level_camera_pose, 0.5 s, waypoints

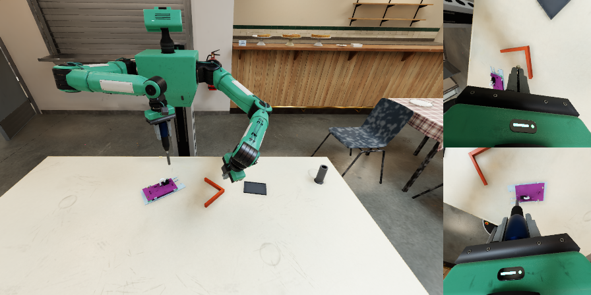R -244 452 755, 2 100 -3, -77 0 -64, 37. L 25 597 656, -31 86 41, 36 50 -79, 3. Base. Camera 1510, 1 56 83, 100 -1 0
R439613439502600497423500436037 L506649414469586541536550421003 B500500500

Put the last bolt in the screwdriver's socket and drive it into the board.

R439613439502600497423500436000 L486649411458571557566567465000
